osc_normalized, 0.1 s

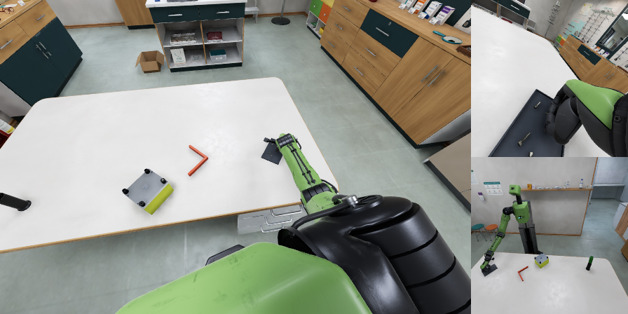R 549 -451 761, 11 3 -99, 66 -75 5, 0, tips 18 40 106, 19 53 107, 7 45 63, -10 43 56. Base. Head -22 56. Camera 116 -27 1505, 52 -21 -83, -38 -93 0

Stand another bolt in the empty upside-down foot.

[0.002, -0.003, 0.034, -0.008, 0.005, -0.004, 1.00, 0.000, 0.000, 0.000, -0.001, 0.007, 0.003, 0.000, -0.003, 0.009, 0.000, -0.003, 0.007, 0.000, 0.000, 0.000, 0.000, 0.000]
